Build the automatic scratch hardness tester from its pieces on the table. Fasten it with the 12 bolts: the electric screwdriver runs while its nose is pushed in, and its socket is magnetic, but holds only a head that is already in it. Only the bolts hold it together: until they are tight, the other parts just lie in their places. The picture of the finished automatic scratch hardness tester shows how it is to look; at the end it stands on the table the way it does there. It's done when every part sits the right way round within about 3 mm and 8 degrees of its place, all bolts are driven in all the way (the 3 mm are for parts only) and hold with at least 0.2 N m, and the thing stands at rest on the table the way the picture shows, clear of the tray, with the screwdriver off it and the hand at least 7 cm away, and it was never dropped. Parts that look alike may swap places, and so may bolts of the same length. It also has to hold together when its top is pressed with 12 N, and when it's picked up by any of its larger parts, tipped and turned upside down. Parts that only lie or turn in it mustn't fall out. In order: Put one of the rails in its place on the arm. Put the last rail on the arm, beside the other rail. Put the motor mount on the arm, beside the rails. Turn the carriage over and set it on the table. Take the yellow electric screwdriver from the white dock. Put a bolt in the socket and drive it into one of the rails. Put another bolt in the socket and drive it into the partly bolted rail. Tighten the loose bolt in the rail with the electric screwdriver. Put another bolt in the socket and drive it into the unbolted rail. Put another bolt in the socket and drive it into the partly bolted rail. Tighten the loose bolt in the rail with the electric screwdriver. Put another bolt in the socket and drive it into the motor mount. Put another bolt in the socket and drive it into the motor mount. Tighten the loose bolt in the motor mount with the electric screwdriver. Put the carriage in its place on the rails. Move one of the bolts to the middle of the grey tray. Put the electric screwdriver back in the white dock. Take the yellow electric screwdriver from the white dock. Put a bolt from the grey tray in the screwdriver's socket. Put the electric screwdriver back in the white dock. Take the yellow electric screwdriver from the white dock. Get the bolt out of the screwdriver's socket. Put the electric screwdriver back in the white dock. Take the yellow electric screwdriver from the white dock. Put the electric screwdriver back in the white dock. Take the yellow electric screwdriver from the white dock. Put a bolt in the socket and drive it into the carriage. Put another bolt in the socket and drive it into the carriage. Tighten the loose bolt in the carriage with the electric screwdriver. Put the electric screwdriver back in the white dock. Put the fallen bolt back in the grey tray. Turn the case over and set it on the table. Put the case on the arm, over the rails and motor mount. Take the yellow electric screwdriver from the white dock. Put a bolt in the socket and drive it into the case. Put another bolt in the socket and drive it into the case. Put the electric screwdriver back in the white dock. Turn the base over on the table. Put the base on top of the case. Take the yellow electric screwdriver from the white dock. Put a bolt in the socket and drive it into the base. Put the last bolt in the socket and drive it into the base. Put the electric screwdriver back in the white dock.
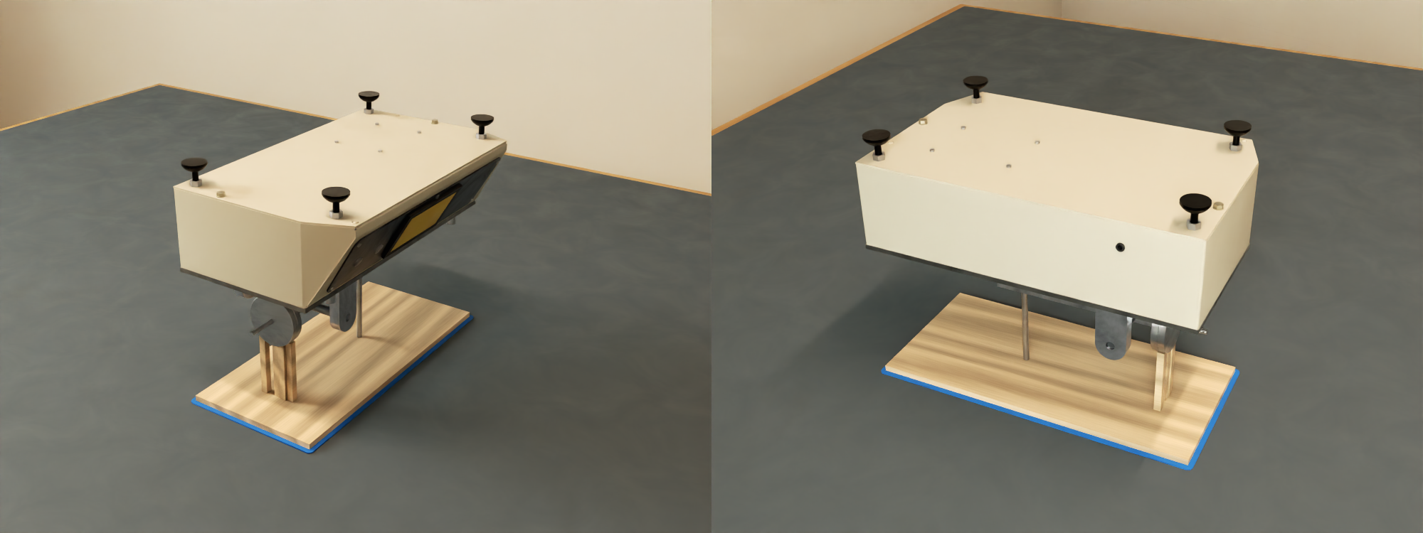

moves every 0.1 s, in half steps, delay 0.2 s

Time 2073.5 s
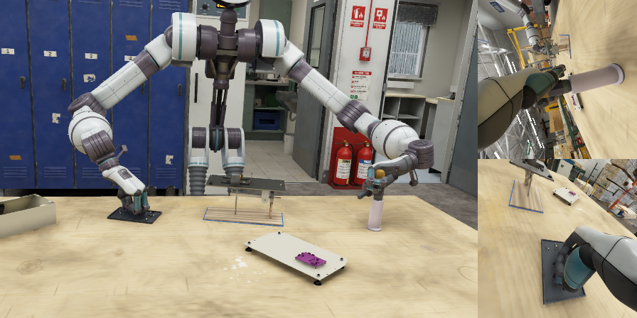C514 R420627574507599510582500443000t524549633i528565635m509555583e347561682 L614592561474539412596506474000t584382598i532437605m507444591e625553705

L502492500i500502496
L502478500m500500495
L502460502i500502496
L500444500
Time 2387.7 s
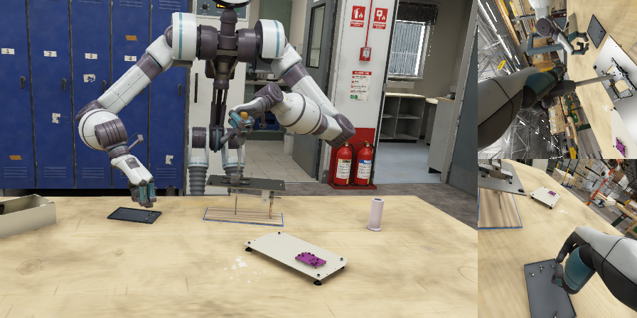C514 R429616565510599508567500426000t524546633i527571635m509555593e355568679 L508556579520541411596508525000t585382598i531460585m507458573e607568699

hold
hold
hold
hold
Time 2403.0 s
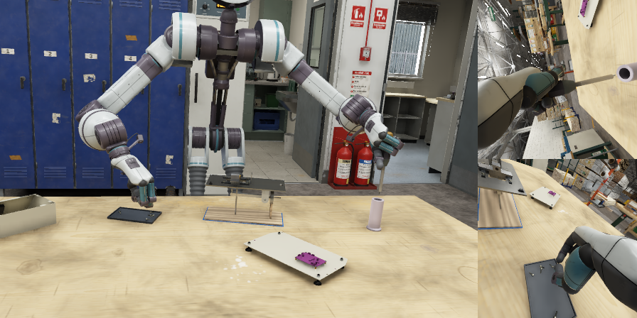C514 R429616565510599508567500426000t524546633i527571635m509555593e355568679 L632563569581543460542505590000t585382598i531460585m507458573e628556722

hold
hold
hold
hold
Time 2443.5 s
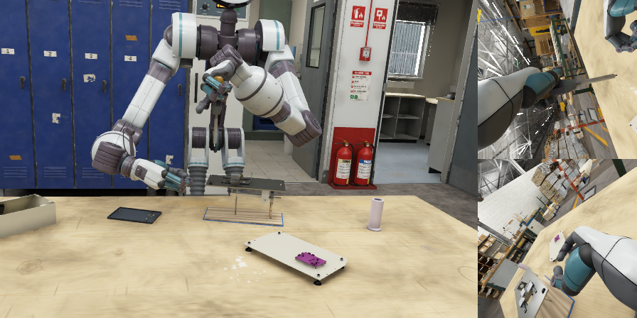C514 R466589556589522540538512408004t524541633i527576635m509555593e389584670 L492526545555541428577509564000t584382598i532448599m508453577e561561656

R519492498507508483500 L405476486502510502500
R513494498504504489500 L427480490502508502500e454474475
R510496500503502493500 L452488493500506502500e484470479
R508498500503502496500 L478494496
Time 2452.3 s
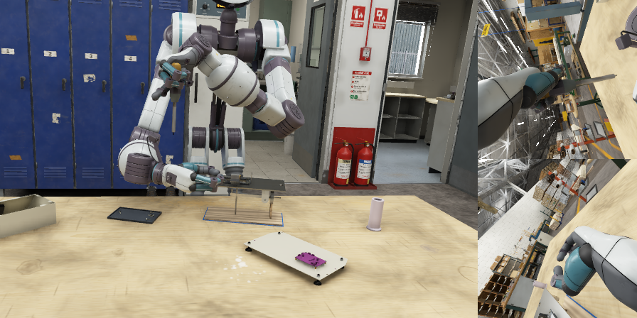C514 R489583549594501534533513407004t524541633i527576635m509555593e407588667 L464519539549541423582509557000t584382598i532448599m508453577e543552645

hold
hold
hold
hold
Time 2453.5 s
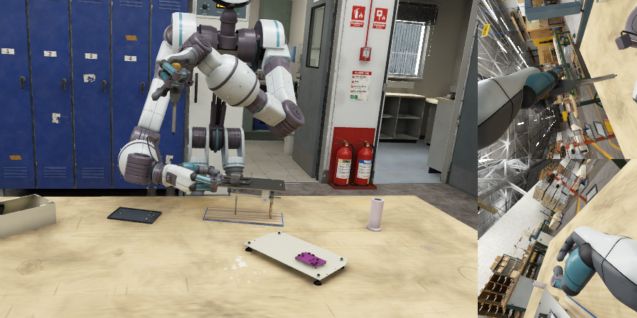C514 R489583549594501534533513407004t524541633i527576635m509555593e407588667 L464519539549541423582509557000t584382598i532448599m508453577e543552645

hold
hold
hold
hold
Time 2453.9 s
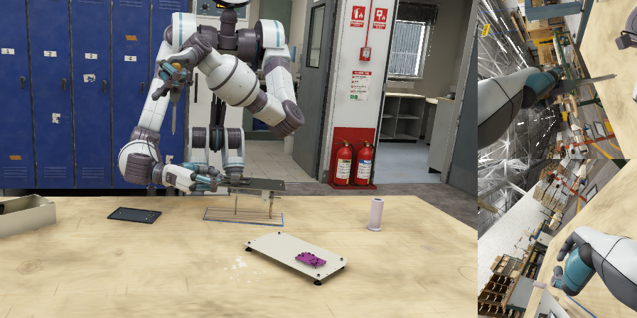C514 R489583549594501534533513407004t524541633i527576635m509555593e407588667 L464519539549541423582509557000t584382598i532448599m508453577e543552645

hold
hold
hold
hold
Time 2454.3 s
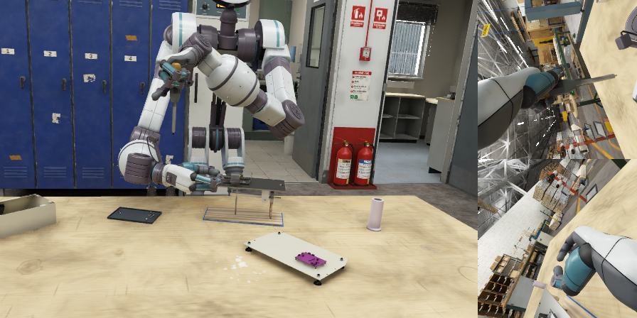C514 R489583549594501534533513407004t524541633i527576635m509555593e407588667 L464519539549541423582509557000t584382598i532448599m508453577e543552645

hold
hold
hold
hold
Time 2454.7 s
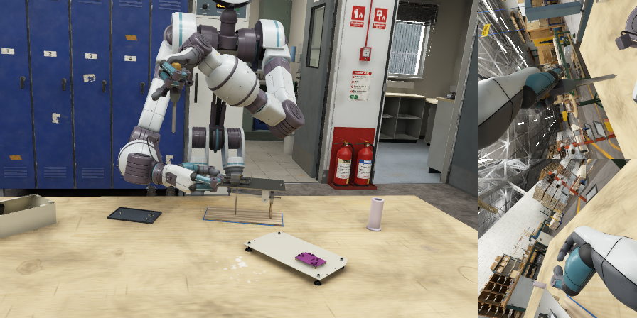C514 R489583549594501534533513407004t524541633i527576635m509555593e407588667 L464519539549541423582509557000t584382598i532448599m508453577e543552645

hold
hold
hold
hold
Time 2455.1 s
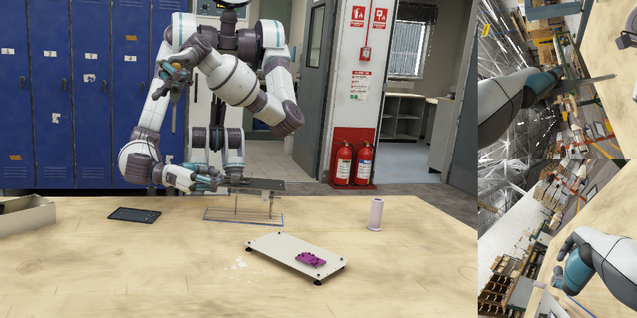C514 R489583549594501534533513407004t524541633i527576635m509555593e407588667 L464519539549541423582509557000t584382598i532448599m508453577e543552645

hold
hold
hold
hold
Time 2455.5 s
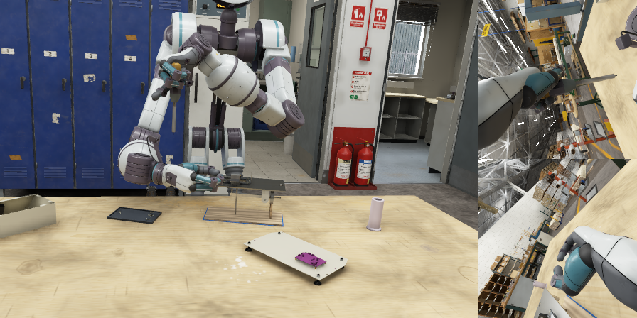C514 R489583549594501534533513407004t524541633i527576635m509555593e407588667 L464519539549541423582509557000t584382598i532448599m508453577e543552645

hold
hold
hold
hold
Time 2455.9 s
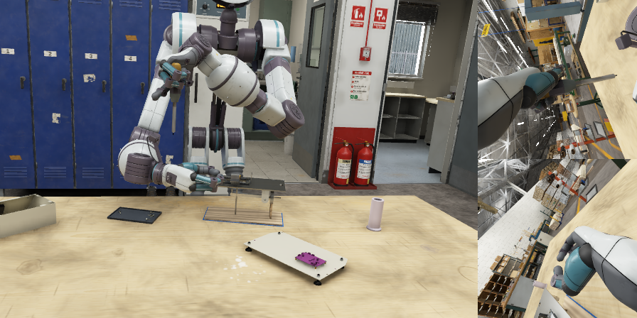C514 R489583549594501534533513407004t524541633i527576635m509555593e407588667 L464519539549541423582509557000t584382598i532448599m508453577e543552645

hold
hold
hold
hold
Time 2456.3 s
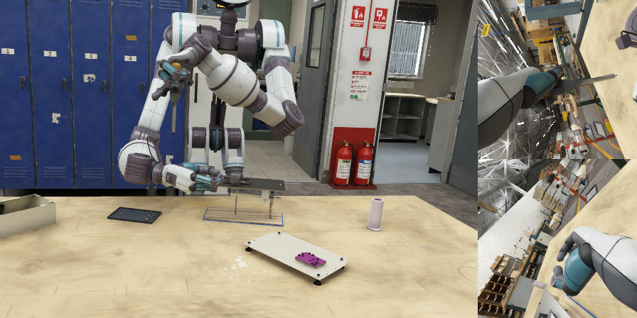C514 R489583549594501534533513407004t524541633i527576635m509555593e407588667 L464519539549541423582509557000t584382598i532448599m508453577e543552645

hold
hold
hold
hold
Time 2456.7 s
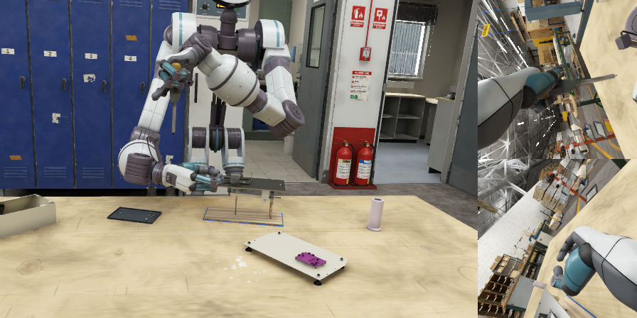C514 R489583549594501534533513407004t524541633i527576635m509555593e407588667 L464519539549541423582509557000t584382598i532448599m508453577e543552645

hold
hold
hold
hold
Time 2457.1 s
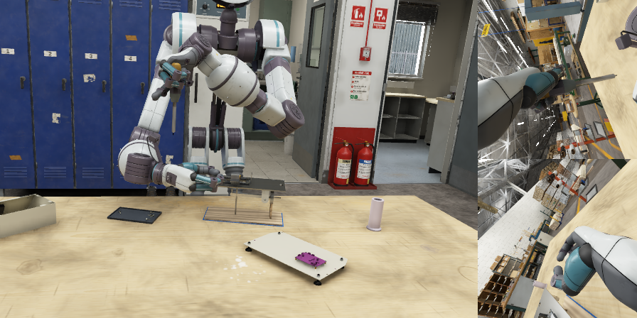C514 R489583549594501534533513407004t524541633i527576635m509555593e407588667 L464519539549541423582509557000t584382598i532448599m508453577e543552645

hold
hold
hold
hold
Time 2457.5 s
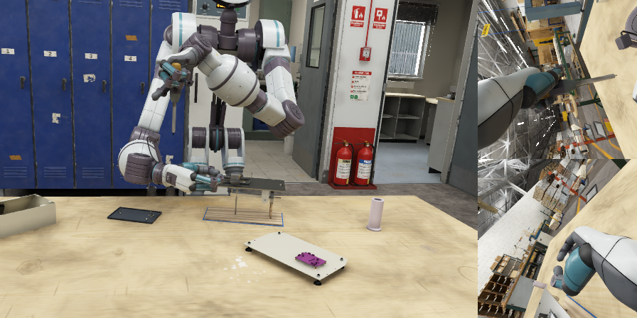C514 R489583549594501534533513407004t524541633i527576635m509555593e407588667 L464519539549541423582509557000t584382598i532448599m508453577e543552645

hold
hold
hold
hold
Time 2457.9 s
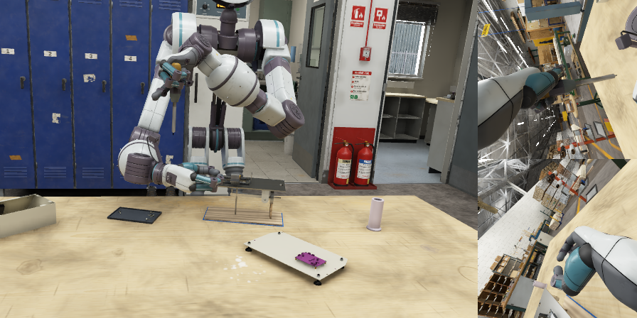C514 R489583549594501534533513407004t524541633i527576635m509555593e407588667 L464519539549541423582509557000t584382598i532448599m508453577e543552645

hold
hold
hold
hold
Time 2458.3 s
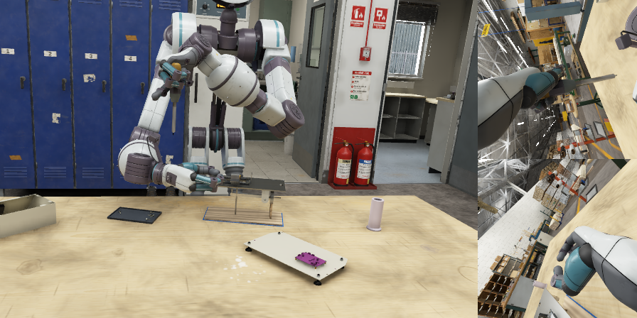C514 R489583549594501534533513407004t524541633i527576635m509555593e407588667 L464519539549541423582509557000t584382598i532448599m508453577e543552645

hold
hold
hold
hold
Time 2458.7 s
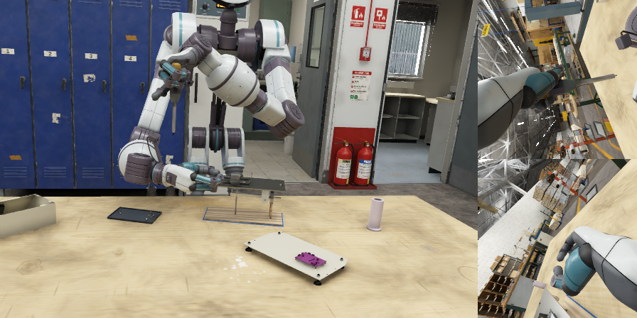C514 R489583549594501534533513407004t524541633i527576635m509555593e407588667 L464519539549541423582509557000t584382598i532448599m508453577e543552645

hold
hold
hold
hold
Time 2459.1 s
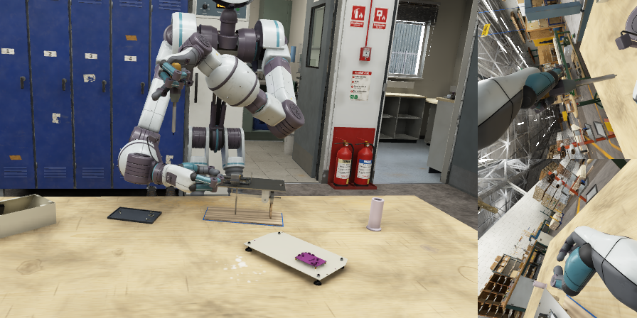C514 R489583549594501534533513407004t524541633i527576635m509555593e407588667 L464519539549541423582509557000t584382598i532448599m508453577e543552645

hold
hold
hold
hold
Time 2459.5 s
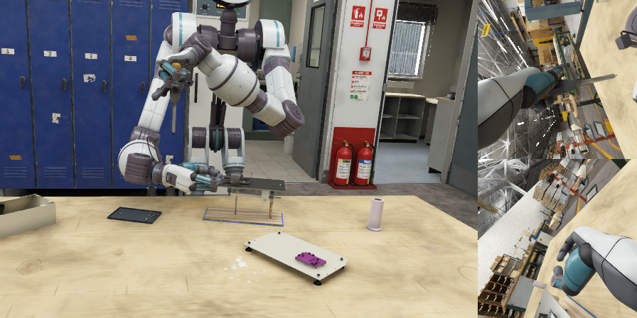C514 R489583549594501534533513407004t524541633i527576635m509555593e407588667 L464519539549541423582509557000t584382598i532448599m508453577e543552645

hold
hold
hold
hold
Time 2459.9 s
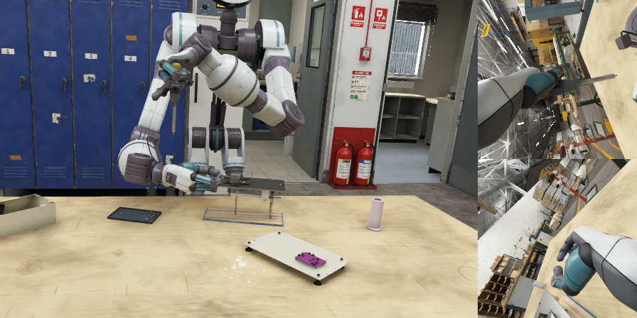C514 R489583549594501534533513407004t524541633i527576635m509555593e407588667 L464519539549541423582509557000t584382598i532448599m508453577e543552645

hold
hold
hold
hold
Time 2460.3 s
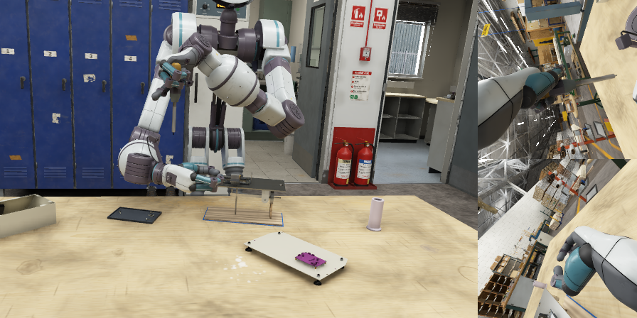C514 R489583549594501534533513407004t524541633i527576635m509555593e407588667 L464519539549541423582509557000t584382598i532448599m508453577e543552645

hold
hold
hold
hold
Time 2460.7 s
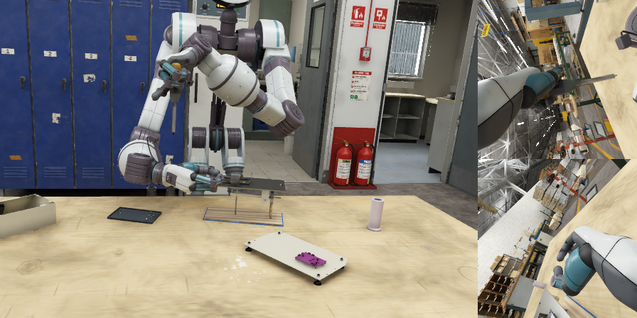C514 R489583549594501534533513407004t524541633i527576635m509555593e407588667 L464519539549541423582509557000t584382598i532448599m508453577e543552645

hold
hold
hold
hold
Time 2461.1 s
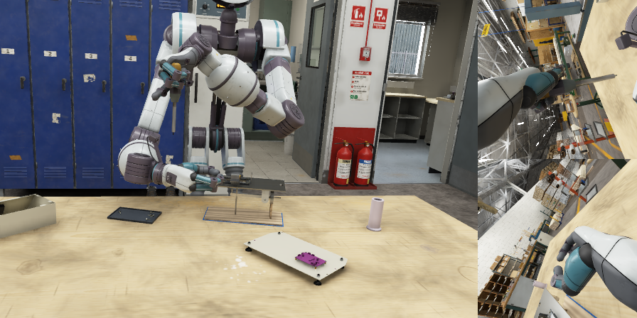C514 R489583549594501534533513407004t524541633i527576635m509555593e407588667 L464519539549541423582509557000t584382598i532448599m508453577e543552645

hold
hold
hold
hold
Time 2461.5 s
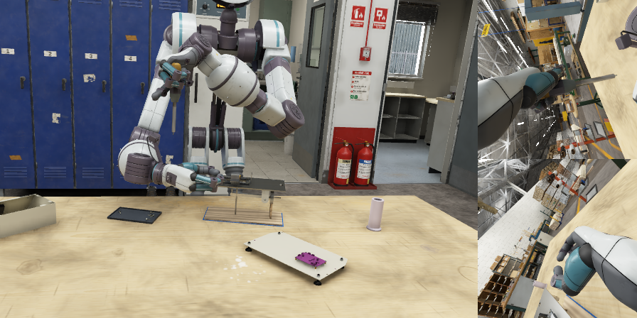C514 R489583549594501534533513407004t524541633i527576635m509555593e407588667 L464519539549541423582509557000t584382598i532448599m508453577e543552645

hold
hold
hold
hold
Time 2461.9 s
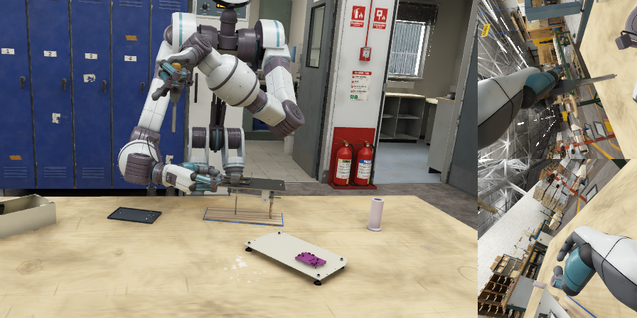C514 R489583549594501534533513407004t524541633i527576635m509555593e407588667 L464519539549541423582509557000t584382598i532448599m508453577e543552645

hold
hold
hold
hold
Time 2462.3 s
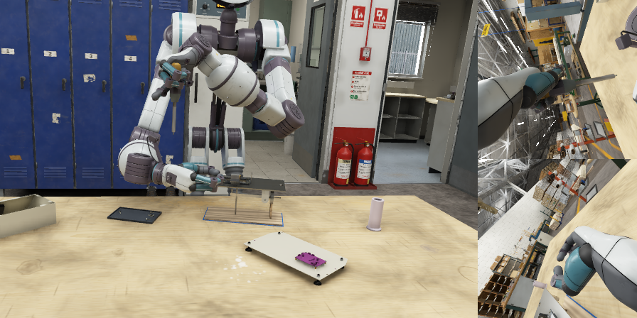C514 R489583549594501534533513407004t524541633i527576635m509555593e407588667 L464519539549541423582509557000t584382598i532448599m508453577e543552645

hold
hold
hold
hold
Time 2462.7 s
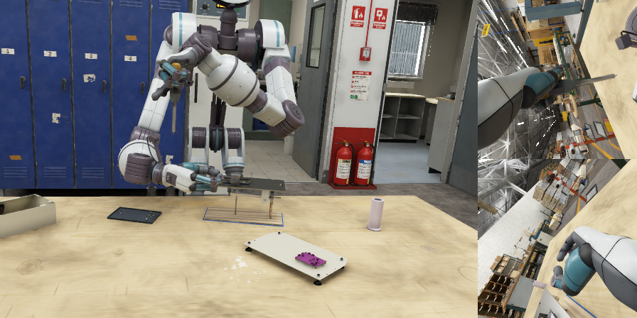C514 R489583549594501534533513407004t524541633i527576635m509555593e407588667 L464519539549541423582509557000t584382598i532448599m508453577e543552645

hold
hold
hold
hold
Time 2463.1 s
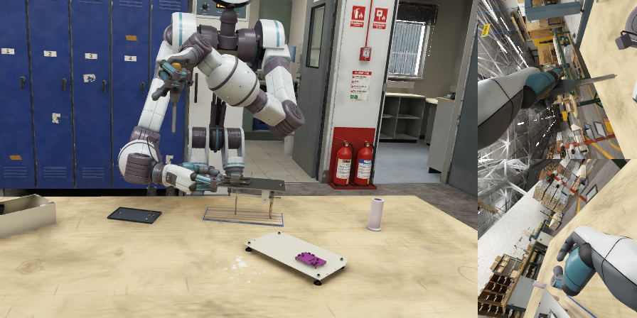C514 R489583549594501534533513407004t524541633i527576635m509555593e407588667 L464519539549541423582509557000t584382598i532448599m508453577e543552645

hold
hold
hold
hold
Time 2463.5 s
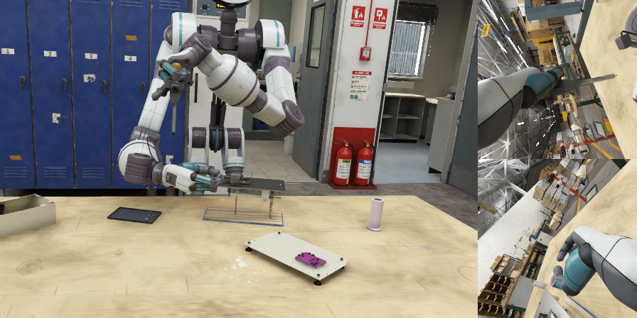C514 R489583549594501534533513407004t524541633i527576635m509555593e407588667 L464519539549541423582509557000t584382598i532448599m508453577e543552645

hold
hold
hold
hold
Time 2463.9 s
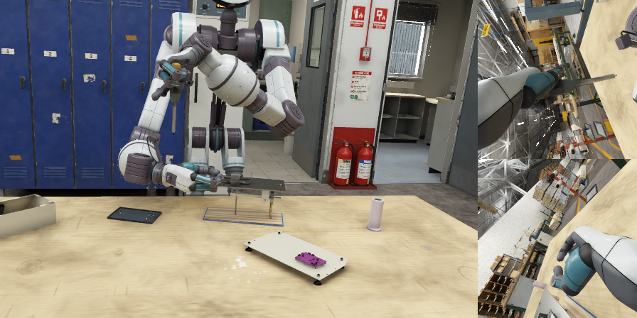C514 R489583549594501534533513407004t524541633i527576635m509555593e407588667 L464519539549541423582509557000t584382598i532448599m508453577e543552645

hold
hold
hold
hold
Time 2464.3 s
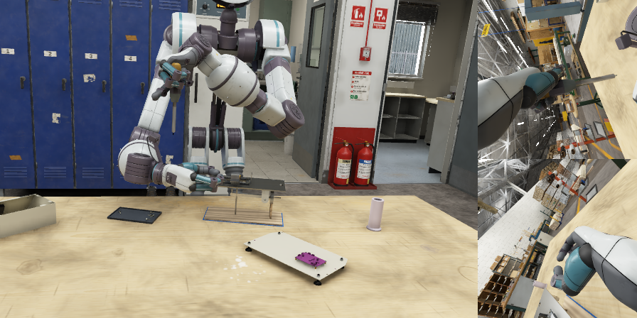C514 R489583549594501534533513407004t524541633i527576635m509555593e407588667 L464519539549541423582509557000t584382598i532448599m508453577e543552645

hold
hold
hold
hold
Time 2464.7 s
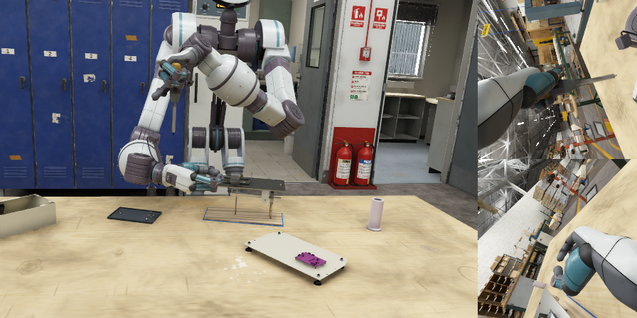C514 R489583549594501534533513407004t524541633i527576635m509555593e407588667 L464519539549541423582509557000t584382598i532448599m508453577e543552645

hold
Rt500501500
R495500503i500499500
R485500505
